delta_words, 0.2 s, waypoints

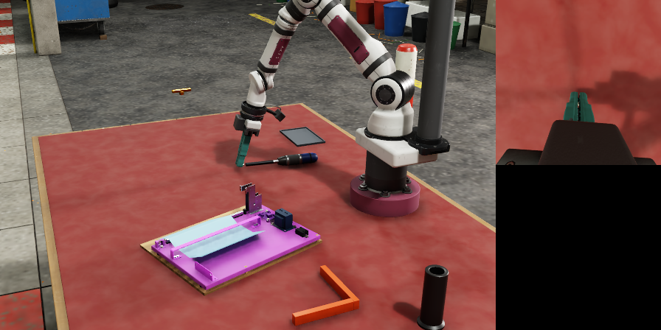R -33 669 1632, -25 97 3, -22 -9 97, 2. Camera 1456, -1 38 92, 100 2 0

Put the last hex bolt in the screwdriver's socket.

R right 2 close 2
